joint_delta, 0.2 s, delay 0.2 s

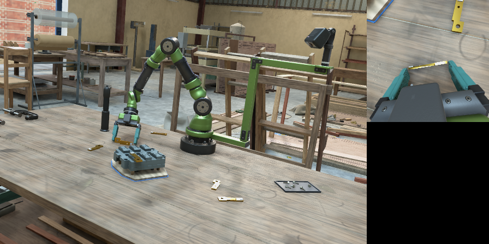R joints 59 30 -13 124 41 53 -156, 210 -275 17, 45 21 -87, 42 -91 0, 94. Camera 1481 820 532, -83 -51 -23, -54 83 10

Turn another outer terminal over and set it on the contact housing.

R424477465503453449611500
